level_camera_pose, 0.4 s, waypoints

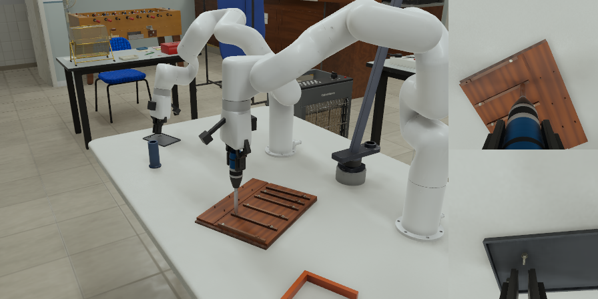R -314 643 1804, -19 97 -16, 66 1 -75, 10. L 20 489 1096, -2 100 0, -48 -1 88, 37. Camera 688, -1 39 92, 100 3 0
R421661701481597484566501425010 L505622524498600500452499588037

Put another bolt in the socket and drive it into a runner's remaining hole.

L505623524498600500452499588027
